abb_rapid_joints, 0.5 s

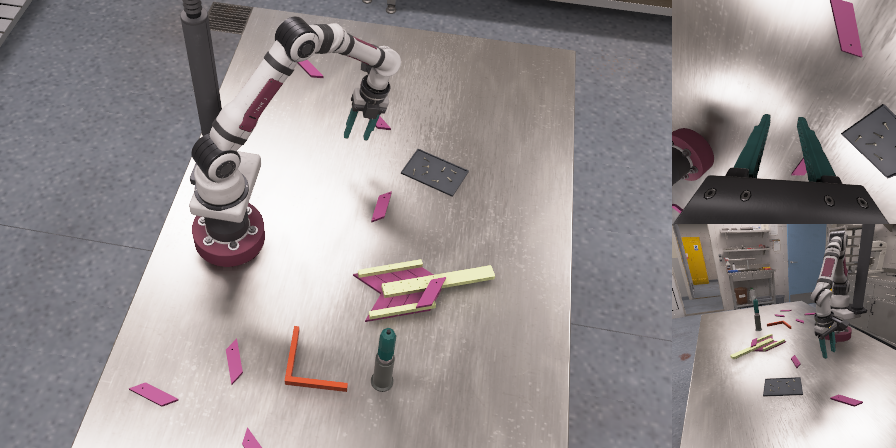R joints -45 38 94 -10 69 94, 253 298 106, -23 -4 -97, 93 28 -23, 39. Camera 445 -1022 1514, -11 59 -80, 98 19 1
MoveAbsJ [-45.0,37.9,94.4,-10.5,69.5,94.4], vmax, fine, tool0;
g_MoveTo 39.2;

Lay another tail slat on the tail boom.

MoveAbsJ [-57.3,43.3,86.2,-0.3,66.5,93.9], vmax, fine, tool0;
